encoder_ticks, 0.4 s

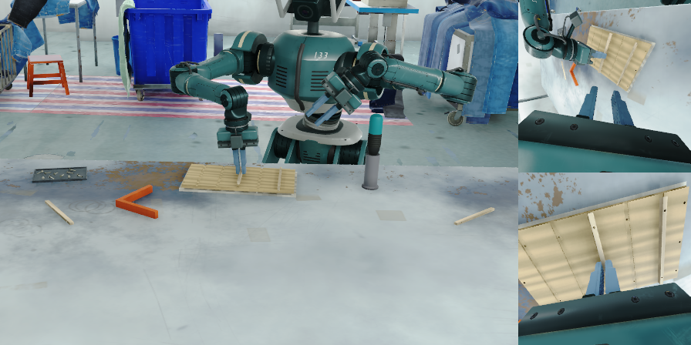R joints 85 17 -85 77 -91 88 -139, 513 -32 41, -4 10 -99, -32 94 11, 5. L joints 93 65 -76 113 -70 62 -107, 464 161 209, 31 -64 -71, -30 64 -71, 26. Torso joints 249. Base. Camera 2154 696 705, -87 -36 -35, -39 92 3
3015,2242,1076,2921,1018,3049,466,5,3109,2787,1182,3336,1253,2749,835,26,249,0,0,2048

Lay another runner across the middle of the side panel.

3011,2240,1073,2915,1014,3044,463,0,3109,2787,1182,3336,1253,2749,835,26,249,0,0,2048
